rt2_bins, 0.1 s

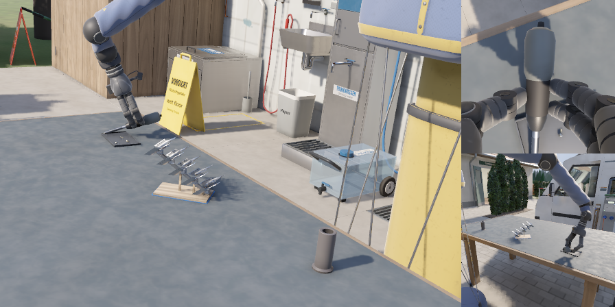R 491 -872 63, -39 17 -91, 41 91 -1, 24, tips 0 -24 176, 15 22 178, -15 23 178. Base. Camera 1359 998 657, -54 -78 -32, -84 54 8

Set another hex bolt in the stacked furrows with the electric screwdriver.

0 127 128 128 128 128 128 239 128 128 128 128 128 128 128 128 128 128 128 128
